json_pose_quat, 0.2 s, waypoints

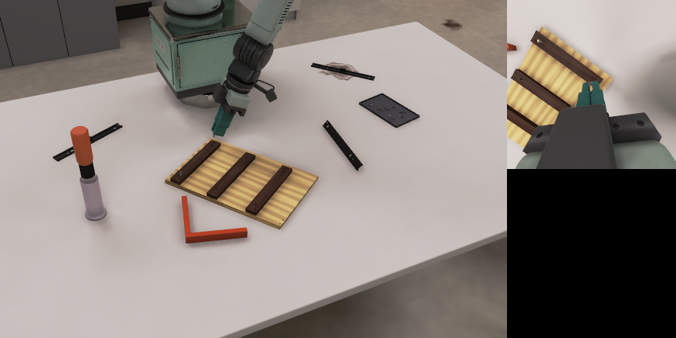R 286 -78 66, -5 -38 -92, -99 14 0, 6. Camera 1382 -508 884, -70 34 -63, 42 91 2
{"arm": {"position": [0.286, -0.078, 0.066], "rotation": [0.146, 0.642, -0.742, 0.129], "gripper": 0.006}}

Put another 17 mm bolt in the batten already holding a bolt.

{"arm": {"position": [0.285, -0.085, 0.056], "rotation": [0.157, 0.636, -0.743, 0.136], "gripper": 0.000}}
